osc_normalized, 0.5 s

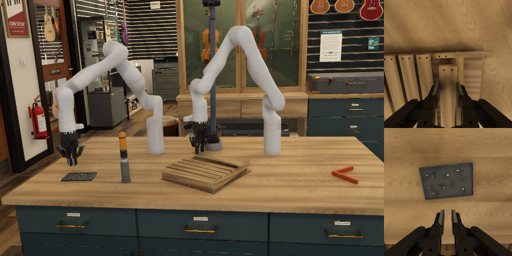R 521 -612 105, 0 1 -100, 0 100 1, 14. L 327 -39 103, -2 -3 -100, -84 54 0, 31. Camera 2002 176 633, -96 -14 -24, -14 99 -4

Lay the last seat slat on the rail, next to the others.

[0.000, 0.000, 0.000, 0.000, 0.000, 0.000, 0.68, -0.040, -0.062, -0.047, 0.000, 0.000, 0.000, 0.49]
